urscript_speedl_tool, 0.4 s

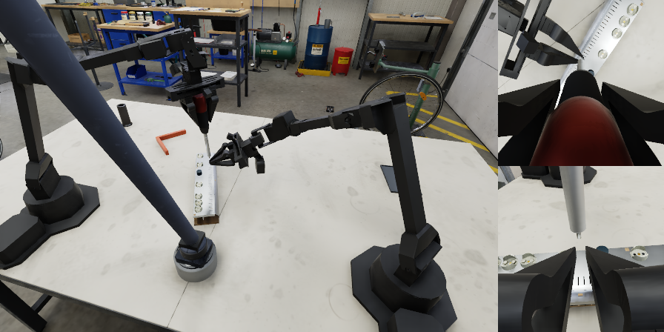R -107 466 634, -88 46 -12, -13 2 99, 8. L -125 320 632, 7 100 -2, -81 5 -58, 35. Camera 571, 0 60 80, 100 -1 0

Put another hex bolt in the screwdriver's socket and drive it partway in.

speedl(in_tool([-0.048, 0.023, 0.067, 0.00, -0.61, 0.00]), a=5) # right
rq_move(223) # right
speedl(in_tool([-0.118, -0.003, 0.066, -0.07, -0.05, 0.74]), a=5) # left
rq_move(164) # left
